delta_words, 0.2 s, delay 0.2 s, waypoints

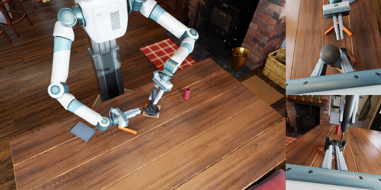R -51 1124 844, 80 24 55, 56 1 -83, 9. L 50 1037 865, -40 87 -29, -57 1 82, 37. Base. Camera 1220, -1 75 66, 100 2 0

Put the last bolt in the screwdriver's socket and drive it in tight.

R right 0 tipaway 0 open 1 L down 2 tipaway 0 close 37 B500500500
